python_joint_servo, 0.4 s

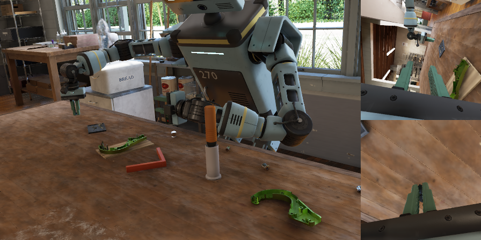R joints 107 80 -88 75 -89 78 -54, 452 -631 801, -1 0 -100, 75 -66 0, 8. L joints 63 34 -46 113 -63 40 -152, 439 -13 928, 0 -100 -1, 0 1 -100, 33. Torso joints 359. Base. Camera 1270 982 1264, -65 -70 -30, -71 70 -7
right.servo_j([1.871, 1.402, -1.539, 1.317, -1.559, 1.368, -0.937])
right.gripper.move(0.008)
left.servo_j([1.093, 0.597, -0.797, 1.966, -1.107, 0.703, -2.658])
left.gripper.move(0.033)
torso.move(0.359)
base.move(0.000, 0.000, 0.000)

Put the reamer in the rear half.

right.servo_j([1.880, 1.403, -1.531, 1.317, -1.562, 1.388, -0.938])
right.gripper.move(0.000)
left.servo_j([1.093, 0.597, -0.798, 1.967, -1.109, 0.702, -2.656])
